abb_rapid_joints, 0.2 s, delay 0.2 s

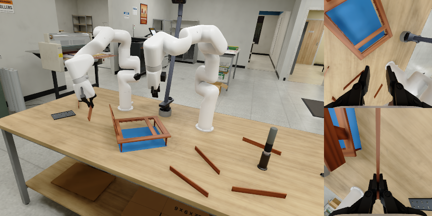R joints 40 -1 -43 125 13 67 -48, 465 -305 179, -18 23 -96, 60 -75 -29, 4. L joints 36 6 -14 93 15 102 -56, 419 112 329, -42 -9 -90, -88 -20 43, 36. Camera 1315 540 646, -85 -37 -38, -42 91 5
T_ROB_R: MoveAbsJ [40.5,-0.9,-43.4,125.1,12.8,67.0,-47.8], vmax, fine, tool0;
T_ROB_R: g_MoveTo 4.5;
T_ROB_L: MoveAbsJ [35.8,5.7,-14.3,93.3,15.4,102.5,-55.6], vmax, fine, tool0;
T_ROB_L: g_MoveTo 36.4;

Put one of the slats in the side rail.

T_ROB_R: MoveAbsJ [46.6,-10.5,-42.4,127.0,17.9,71.4,-28.6], vmax, fine, tool0;
T_ROB_R: g_MoveTo 0.0;
T_ROB_L: MoveAbsJ [32.2,3.7,-17.7,100.0,31.1,94.0,-31.0], vmax, fine, tool0;
